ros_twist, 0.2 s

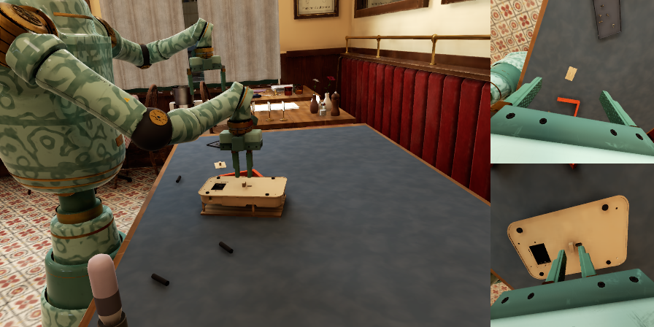R 487 -27 101, 1 0 -100, 97 -24 1, 24. L 380 417 284, 0 0 -100, 97 26 0, 110. Base. Camera 475 -1046 465, 2 95 -31, 100 -4 -6

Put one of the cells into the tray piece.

right_twist: {linear: {x: -0.003, y: -0.044, z: 0.023}, angular: {x: 0.00, y: 0.00, z: -0.26}}
right_gripper: {position: 0.024}
left_twist: {linear: {x: 0.000, y: 0.000, z: 0.000}, angular: {x: 0.00, y: 0.00, z: 0.00}}
left_gripper: {position: 0.110}
cmd_vel: {linear: {x: 0.000, y: 0.000}, angular: {z: 0.00}}
